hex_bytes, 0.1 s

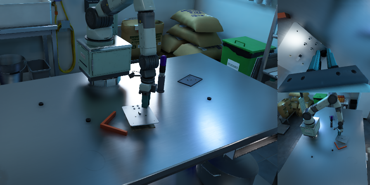R 73 701 1225, 0 100 0, 34 0 94, 22. Camera 749, 3 46 89, 100 -6 0

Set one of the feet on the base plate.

800800800800800800A3E
